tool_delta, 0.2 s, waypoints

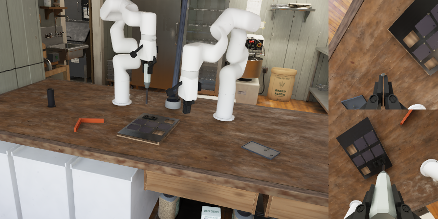R -72 312 1452, 1 100 -1, -66 1 75, 34. L 124 424 1179, 0 100 1, -40 -1 92, 2. Camera 604, 2 35 94, 100 -5 0

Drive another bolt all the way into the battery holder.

R500500499500500500466 L519532503499512521498
